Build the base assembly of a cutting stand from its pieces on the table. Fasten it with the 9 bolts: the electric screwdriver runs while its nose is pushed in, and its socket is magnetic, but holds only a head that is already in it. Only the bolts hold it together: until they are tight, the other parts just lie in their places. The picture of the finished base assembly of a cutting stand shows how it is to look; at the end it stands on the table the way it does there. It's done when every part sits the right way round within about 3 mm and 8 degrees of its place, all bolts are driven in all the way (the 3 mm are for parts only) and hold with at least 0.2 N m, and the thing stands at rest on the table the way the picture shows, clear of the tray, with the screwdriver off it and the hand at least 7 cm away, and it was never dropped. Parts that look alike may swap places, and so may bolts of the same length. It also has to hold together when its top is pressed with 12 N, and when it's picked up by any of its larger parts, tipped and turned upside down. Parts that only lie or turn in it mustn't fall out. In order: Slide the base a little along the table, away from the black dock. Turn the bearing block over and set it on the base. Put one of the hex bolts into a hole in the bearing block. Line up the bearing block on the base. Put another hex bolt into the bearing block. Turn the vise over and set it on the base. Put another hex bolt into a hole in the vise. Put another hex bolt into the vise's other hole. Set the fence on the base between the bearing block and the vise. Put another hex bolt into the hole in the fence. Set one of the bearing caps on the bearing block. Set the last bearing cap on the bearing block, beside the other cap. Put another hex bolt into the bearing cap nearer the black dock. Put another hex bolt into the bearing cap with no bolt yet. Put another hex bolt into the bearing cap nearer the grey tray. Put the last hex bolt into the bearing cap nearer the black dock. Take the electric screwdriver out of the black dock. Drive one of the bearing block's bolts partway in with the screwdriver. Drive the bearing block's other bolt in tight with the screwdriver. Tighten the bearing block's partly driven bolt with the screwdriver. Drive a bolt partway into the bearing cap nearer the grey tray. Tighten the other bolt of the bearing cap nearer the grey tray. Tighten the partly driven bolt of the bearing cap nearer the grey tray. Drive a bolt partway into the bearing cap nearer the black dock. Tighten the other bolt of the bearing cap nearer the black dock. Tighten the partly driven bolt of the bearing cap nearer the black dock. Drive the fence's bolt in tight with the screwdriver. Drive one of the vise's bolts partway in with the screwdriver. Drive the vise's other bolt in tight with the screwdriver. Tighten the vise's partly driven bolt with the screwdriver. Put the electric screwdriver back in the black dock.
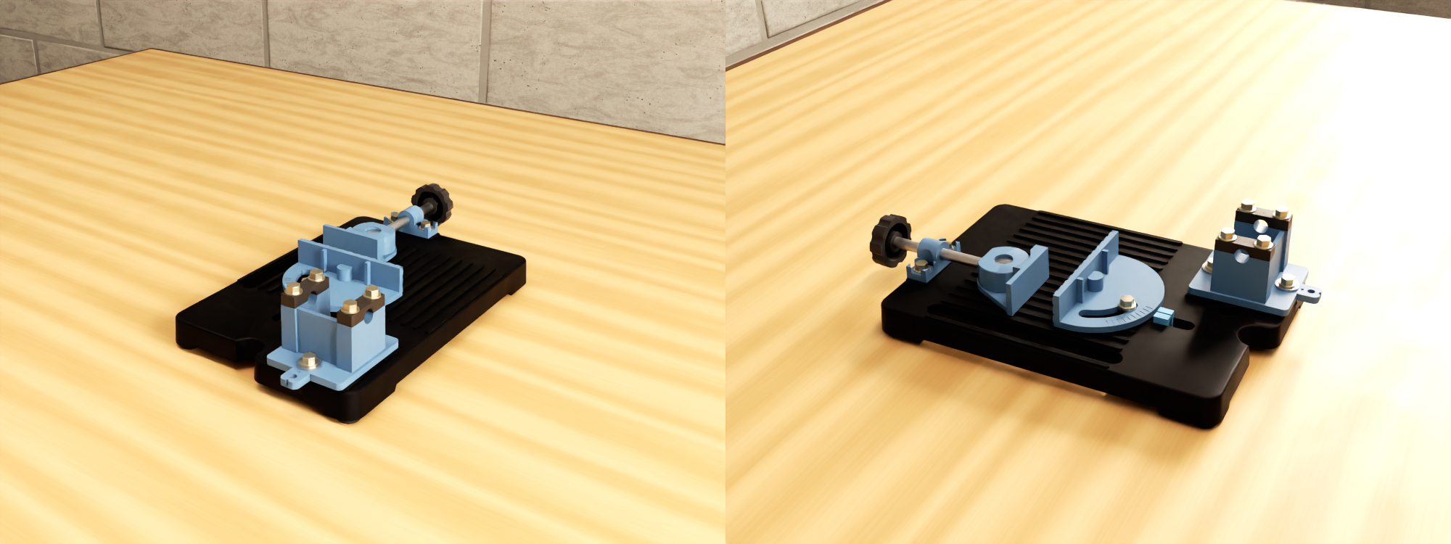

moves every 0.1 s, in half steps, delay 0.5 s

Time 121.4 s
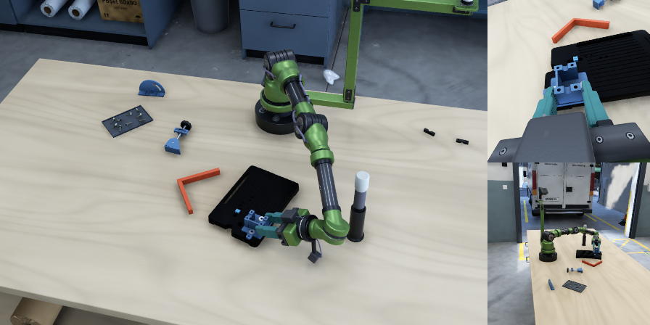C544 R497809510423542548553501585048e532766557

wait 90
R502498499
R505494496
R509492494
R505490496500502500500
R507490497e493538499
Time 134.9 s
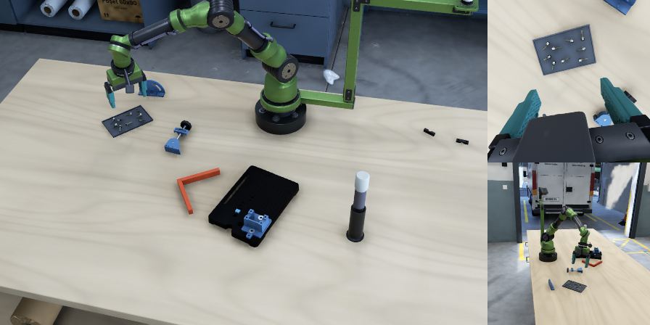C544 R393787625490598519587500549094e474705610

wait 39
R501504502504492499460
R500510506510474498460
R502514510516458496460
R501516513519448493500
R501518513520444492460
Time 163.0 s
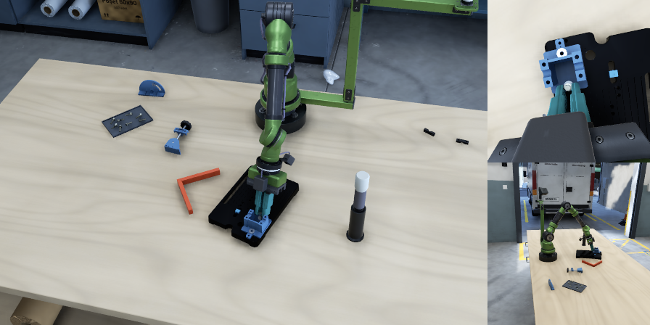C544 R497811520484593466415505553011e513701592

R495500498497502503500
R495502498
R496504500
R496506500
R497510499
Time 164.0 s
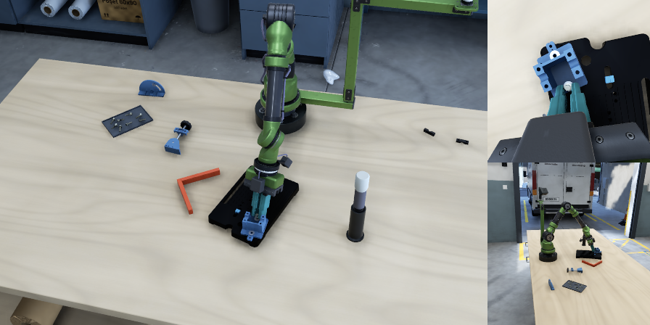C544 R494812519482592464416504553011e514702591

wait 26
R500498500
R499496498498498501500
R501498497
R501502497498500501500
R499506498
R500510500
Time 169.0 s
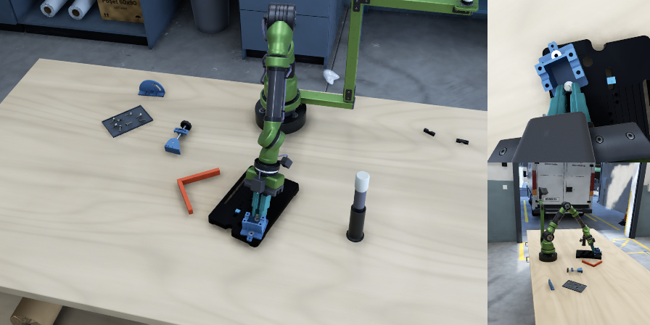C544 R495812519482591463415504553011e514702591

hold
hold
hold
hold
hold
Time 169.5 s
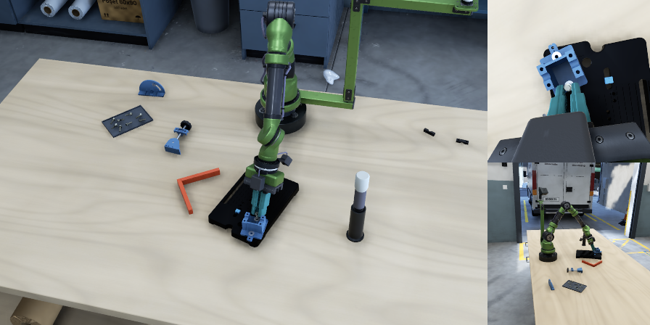C544 R494810519482591463415504553011e514701593

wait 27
R500502500499500498500
R500504500
R500504500
R500504500499498498500
R500502500497498497500
R500502500
R501500497497500503500
R499500498499502507500
R498500501504504505500
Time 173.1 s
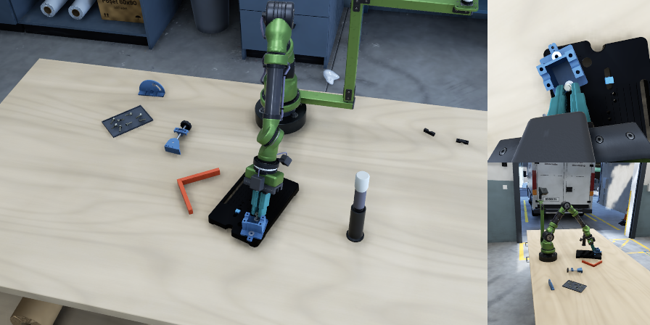C544 R494810519483591463415505553011e513701592

R499500503506502500500
R501500502507500495500
R503500501503498492500
R502500499496496495500
R501500497493496499500
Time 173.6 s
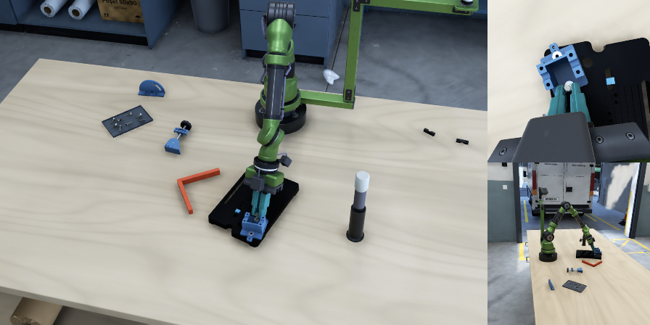C544 R494811519482590461415505552011e515701592

R499502498496500501500
R497502499500502504500
R498502501501502504500
R500502500
R500506500
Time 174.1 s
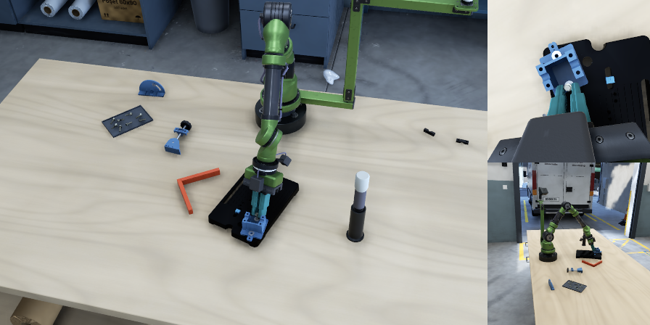C544 R495811519485591463415507552011e512701593

R500508500
R500508500
R500508500
R500500500500500500500
hold
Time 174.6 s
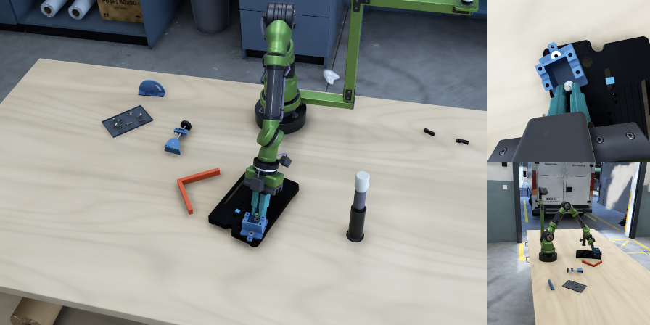C544 R494811519483591463415505553011e514701591

hold
hold
hold
hold
hold
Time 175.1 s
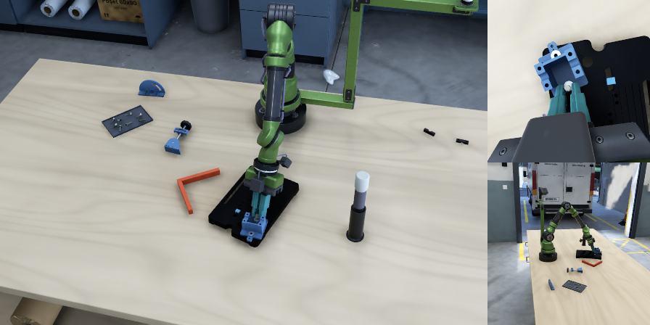C544 R494812519483591462415506552011e514701591

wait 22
R500502500
R501504502
R501508502
R501510502502500499500
hold
hold
R500500500
hold
R500500500500500500500
hold
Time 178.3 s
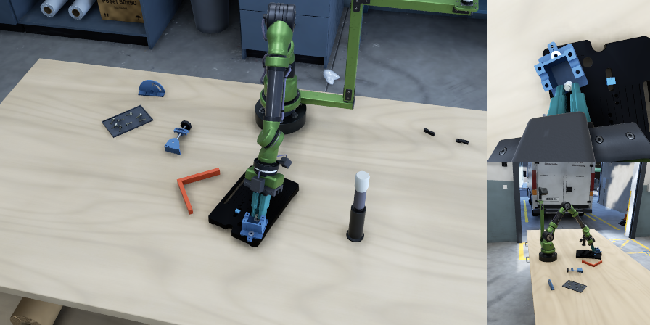C544 R494812519482591462415506552011e514701591

hold
hold
hold
hold
hold
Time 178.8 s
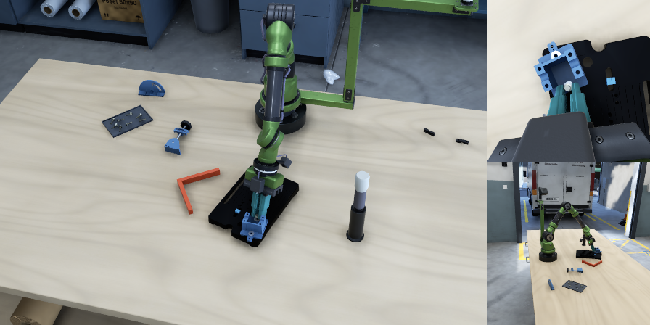C544 R494812519483591463415506553011e514701591

hold
hold
R500498500
R500494500
R500490500
R500488500
R500490500
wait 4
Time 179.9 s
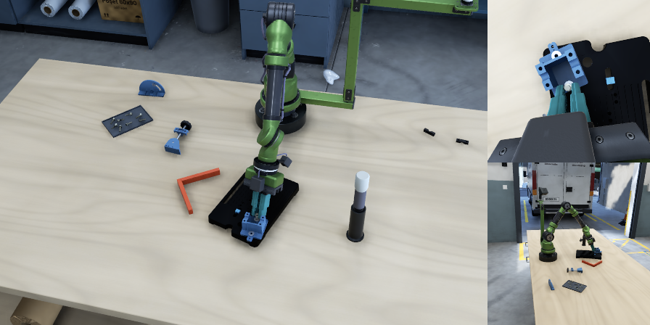C544 R494810519483591462415505553011e514701593

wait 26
R500502500
R500504500
R500504500
R500504500
R500504500497498499500
R502502499
R501500497498500501500
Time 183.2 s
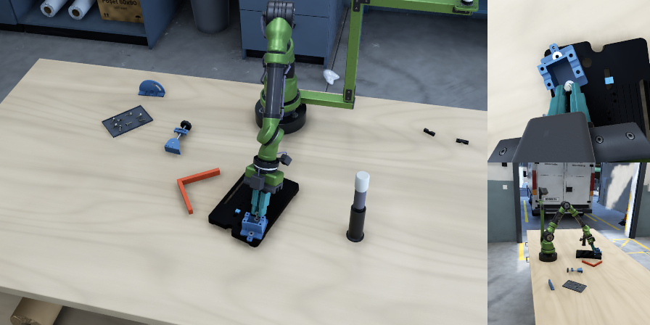C544 R494810519483591462415505553011e514701593

R497500499499502503500
R497500499501502504500
R498500501506504504500
R501500502506502500500
R501500504503498492500
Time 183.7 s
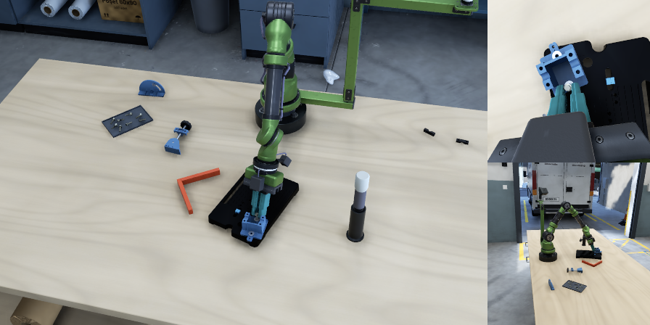C544 R495811519483591461415506552011e514701592

R501500502500496494500
R502500499493498499500
R501500497493500503500
R499502498499500503500
R500504500
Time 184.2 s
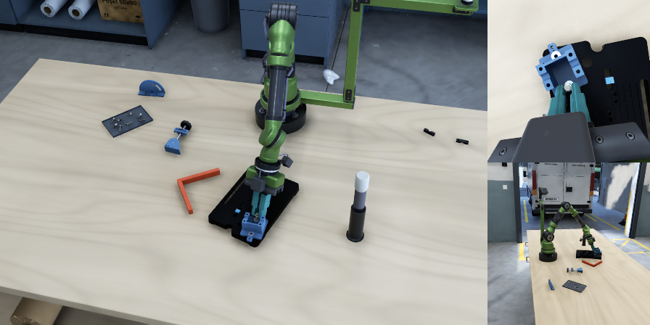C544 R494811519482592464416504553011e513701592

hold
R500504500
R500506500
R500508500
R498508501
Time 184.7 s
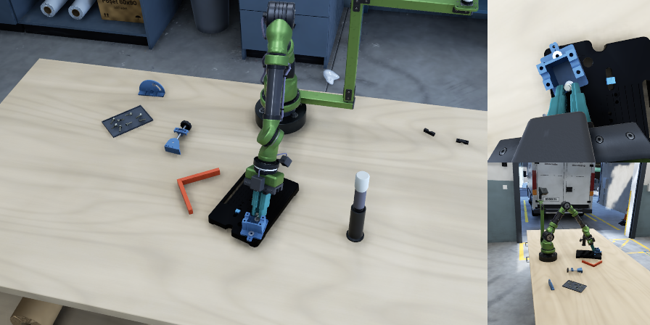C544 R494811519483591462415506552011e514701592

R498510501
R500500500
hold
hold
hold
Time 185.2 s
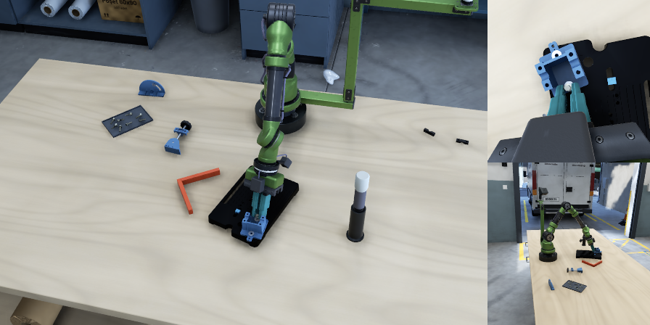C544 R495812519483591461415506552011e514701591

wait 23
R498498501
R498496501499502503500
R498498501500502504500
R500504500
R500508500501502502500
R500508500
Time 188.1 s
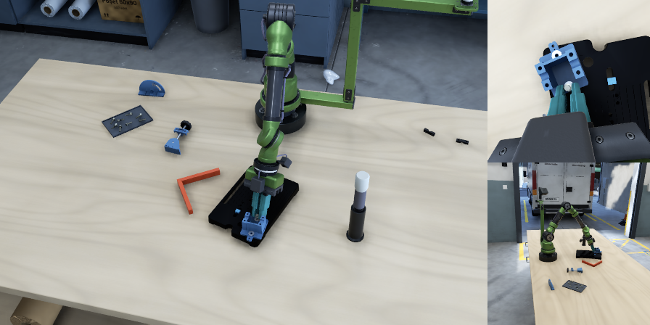C544 R494812519483591462415506552011e514701591

R500510500
R500500500500500500500
hold
hold
hold
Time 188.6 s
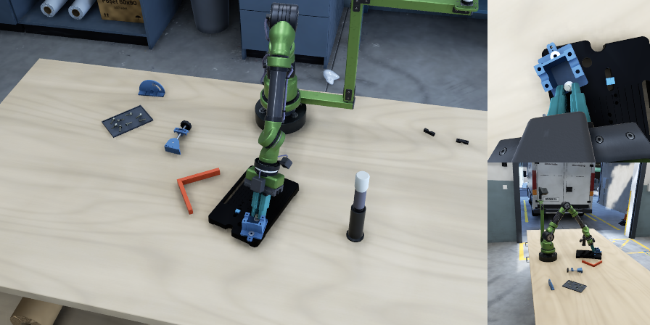C544 R494812519480590462416504553011e517702591

hold
hold
hold
hold
hold
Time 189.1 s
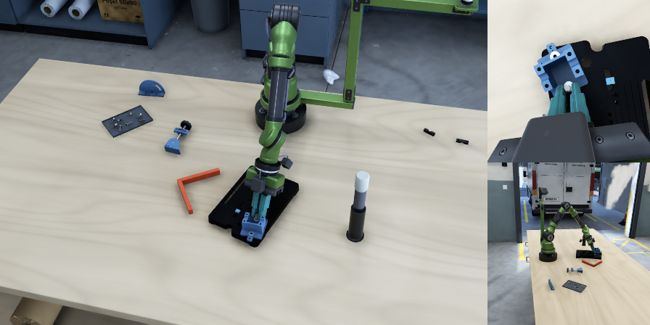C544 R494812519480590462416504554011e517702591

hold
hold
R500498500
R500492500
R500490500
R500490500
R500490500
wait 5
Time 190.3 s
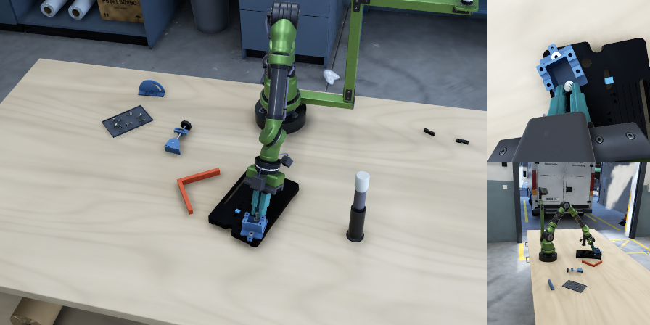C544 R494810519480590462416504553011e517701592

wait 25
R500502500502498499500
R500504500
R500506500501500497500
hold
R502502499497500499500
R502502499496498500500
R500502500494500502500
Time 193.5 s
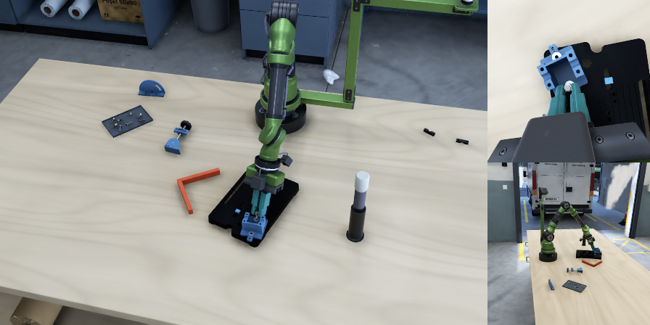C544 R494810519480590462415504553011e516701593

R497502499496502506500
R498500501502502506500
R498498501510504503500
R501500502509502496500
R503502503503496492500
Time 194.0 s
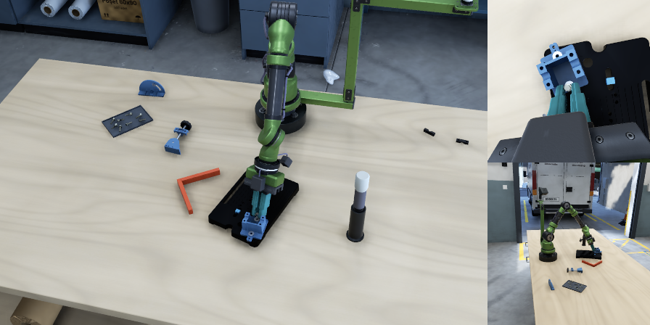C544 R494811519481590460415505553011e516701592

R503500501497496493500
R503500497493498499500
R501500497
R498502501501500502500
R496502501503502501500
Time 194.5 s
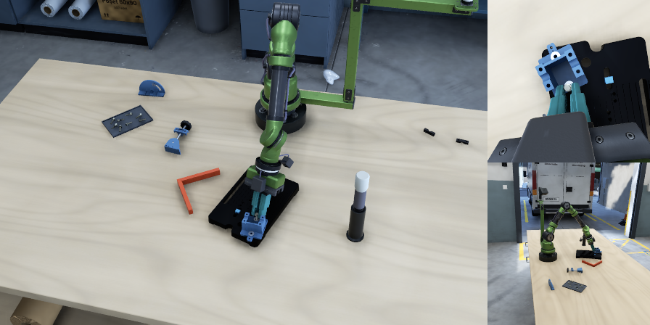C544 R494811519481591464415503553011e515701592

R498502501
R500504500
R500508500
R500510500
R500510500
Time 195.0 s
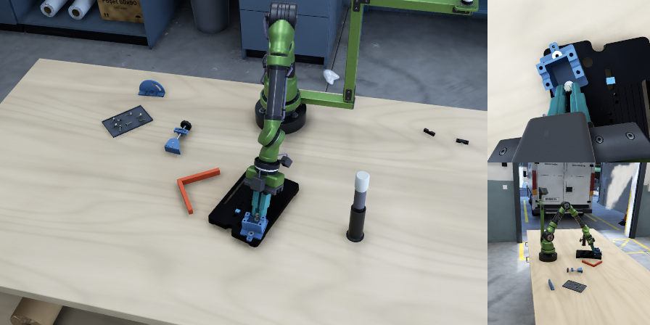C544 R494811519481591462415505553011e516701592

R500500500
hold
hold
hold
hold
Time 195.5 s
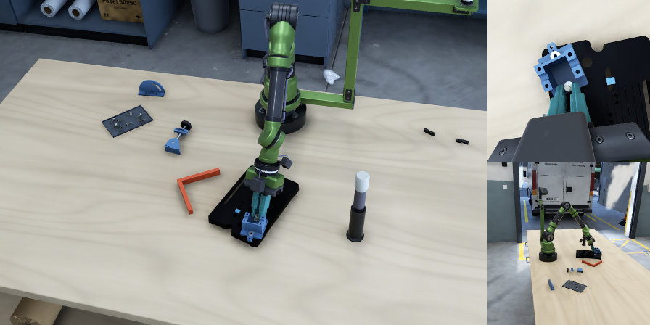C544 R494812519481590462415505553011e516702591

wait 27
R500498500
R499498498
R498498494499500503500
R497498493
R498498494498500501500
R496500495498500501500
R496502495
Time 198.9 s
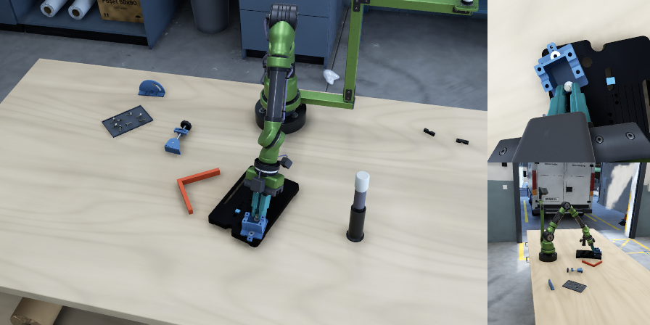C544 R494812519481591462415505553011e516702591

R497502493498500501500
R498502494
R499504496498500501500
R498508501
R498508501
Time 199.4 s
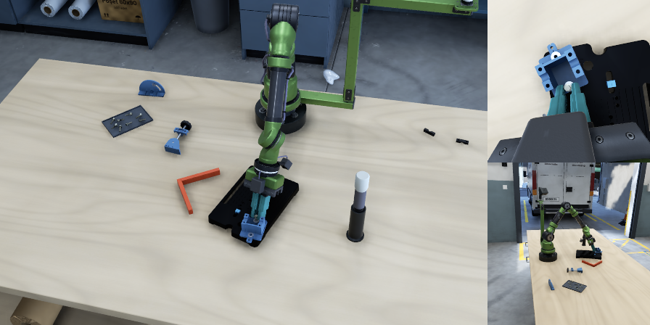C544 R494811518480590461415504553011e516702591

R500506500
hold
hold
hold
hold
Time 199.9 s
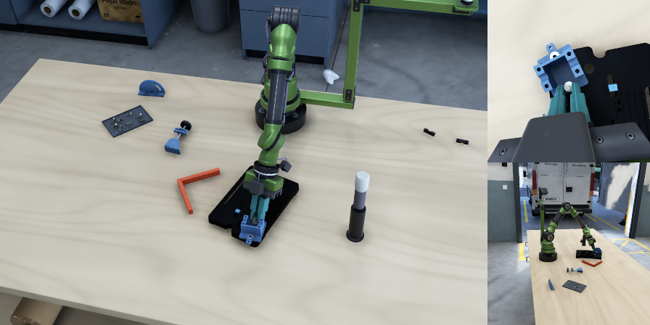C544 R493813517480589460415504553011e517703589

hold
hold
hold
hold
R500504500501500502515
R500504500501500502504
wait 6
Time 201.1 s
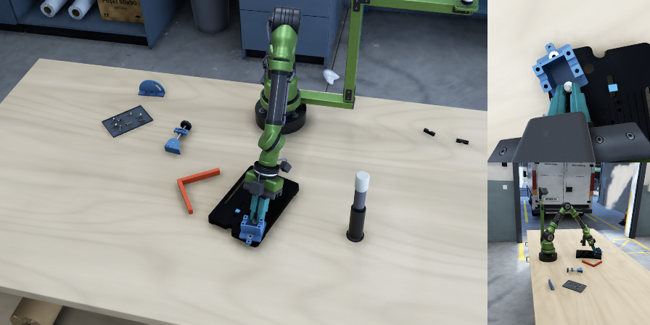C544 R493813517479589460415504553011e517703589

hold
hold
hold
hold
hold
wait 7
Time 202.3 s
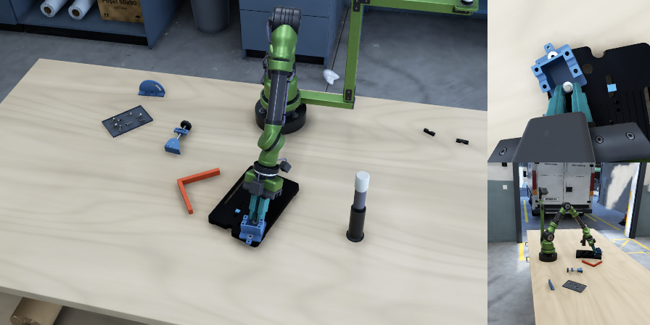C544 R493813517479589460416504553014e517703589

hold
hold
hold
hold
hold
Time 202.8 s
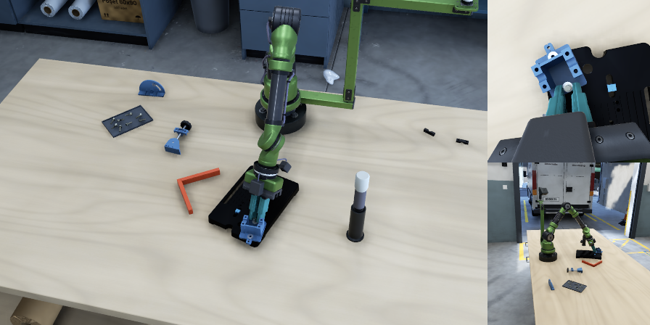C544 R493813517479589460416504553014e517703589

hold
hold
hold
hold
hold
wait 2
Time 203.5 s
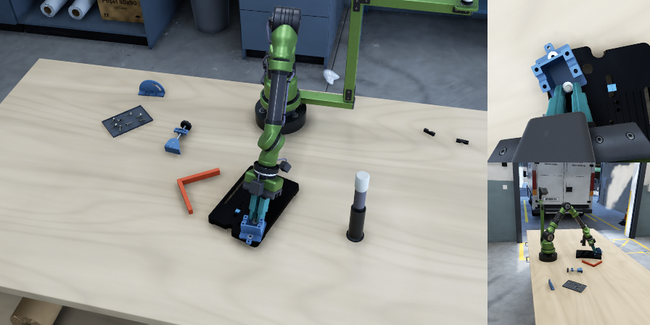C544 R493813517479589460416504553014e517703589

hold
hold
hold
hold
hold
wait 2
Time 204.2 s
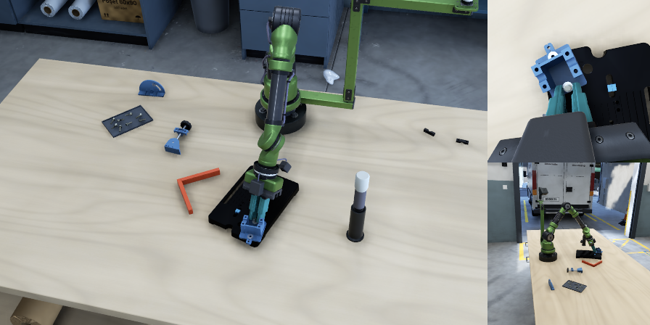C544 R493813517479589460415504553014e517703589

hold
hold
hold
hold
hold
hold
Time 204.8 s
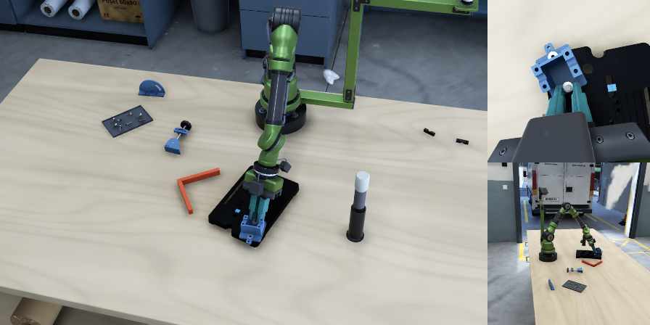C544 R493813517479589460415504553014e517703589

hold
hold
hold
hold
hold
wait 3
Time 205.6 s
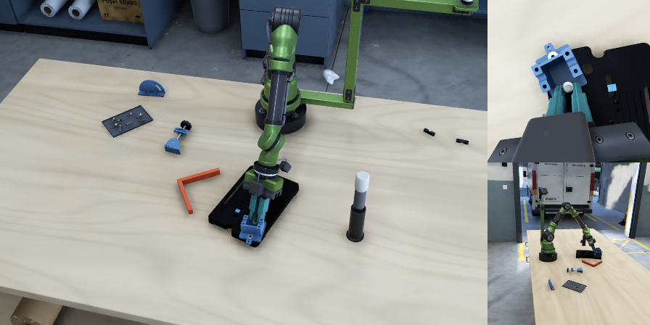C544 R493813517479589460415504553014e517703589

hold
hold
hold
hold
hold
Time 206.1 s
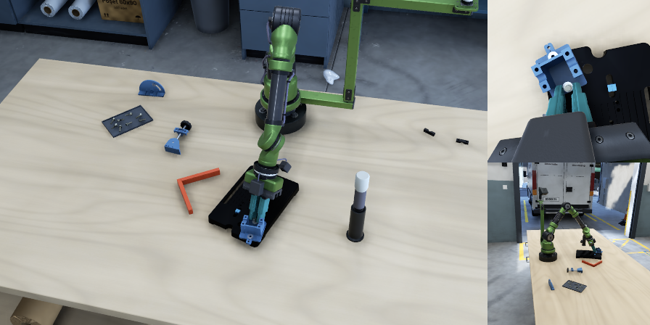C544 R493813517479589460415504553014e517703589

hold
hold
hold
hold
hold
hold
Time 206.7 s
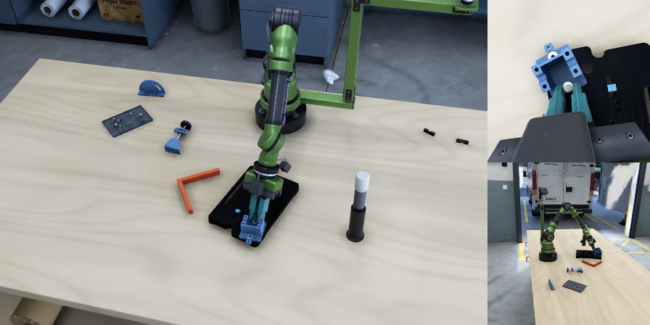C544 R493813517479589460415504553014e517703589

hold
hold
hold
hold
hold
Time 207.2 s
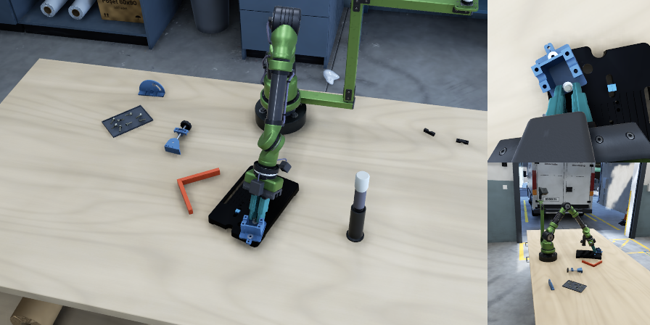C544 R493813517479589460415504553014e517703589

hold
hold
hold
hold
hold
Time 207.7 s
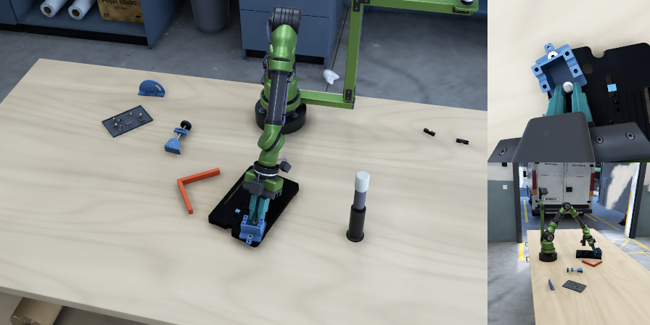C544 R493813517479589460415504553014e517703589

hold
hold
hold
hold
hold
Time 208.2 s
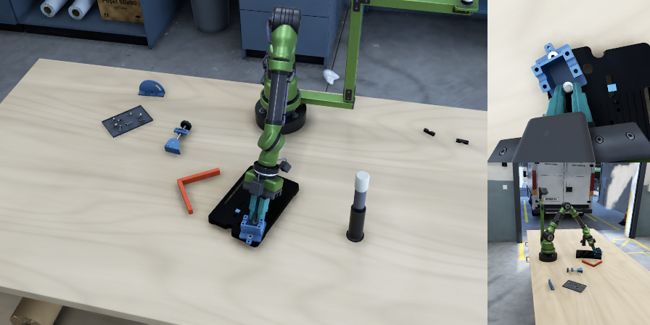C544 R493813517479589460415504553014e517703589

hold
hold
hold
hold
hold
hold
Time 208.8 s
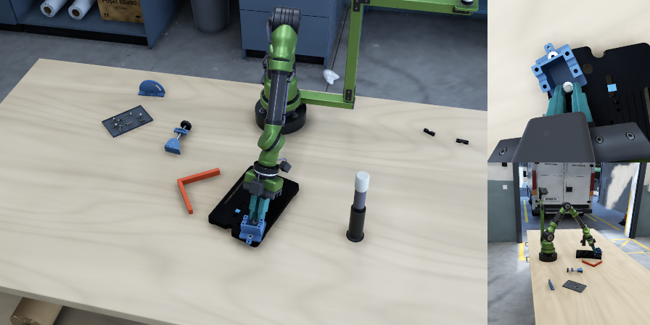C544 R493813517479589460415504553014e517703589

hold
hold
hold
hold
hold
hold
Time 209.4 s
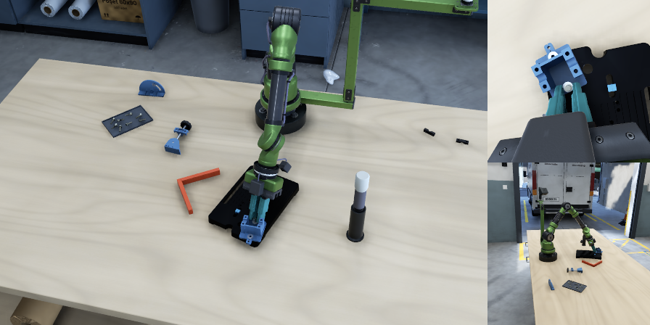C544 R493813517479589460415504553014e517703589

hold
hold
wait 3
R503498501
R505488502
R504474505502500499540
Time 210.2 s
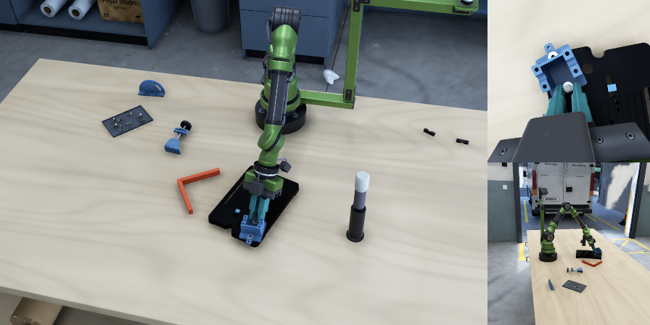C544 R493813517479589460415504553014e517703589

R506460509504498499540
R501458502512490497540
R493464483526480494540
R487470468533474491537
R487476467534470488500
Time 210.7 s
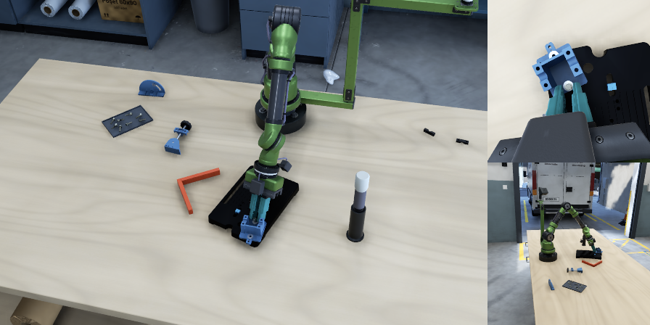C544 R493812517479589460415504553015e517702590

R489482472530474488500
R492486480522480489500
R495492487512488493500
R498496494506494498500
hold
